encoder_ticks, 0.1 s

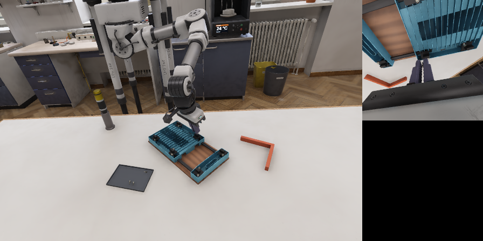R joints -87 104 108 109 89 83 27, 578 327 85, -20 20 -96, -72 -70 0, 6. Torso joints 627. Base. Camera 1190 343 573, -81 -9 -58, -6 99 -8
1055,3234,3278,3284,3063,2996,2350,6,627,0,0,2048

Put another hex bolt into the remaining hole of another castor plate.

1063,3225,3286,3278,3070,2991,2345,0,627,0,0,2048
